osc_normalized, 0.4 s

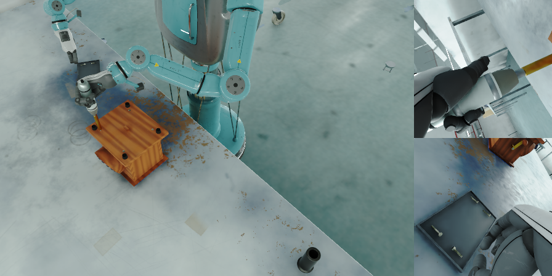R 432 -343 38, -2 -6 -100, 38 92 -7, 3, tips 17 34 106, 18 60 108, 6 43 74. L 631 183 303, 81 45 -37, -50 86 -5, 0, tips 66 -95 79, 21 -30 74, 5 -30 61. Base. Camera 798 879 1042, -40 -43 -80, -74 67 1

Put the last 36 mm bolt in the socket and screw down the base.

[0.000, 0.000, 0.000, 0.000, 0.000, 0.000, 0.95, 0.000, 0.000, 0.000, 0.000, 0.000, 0.000, 0.000, 0.000, 0.000, 0.001, -0.001, -0.017, 0.000, 0.000, 0.000, 1.00, 0.000, 0.000, 0.000, 0.000, 0.000, 0.000, 0.000, 0.000, 0.000, 0.000, 0.000, 0.000]
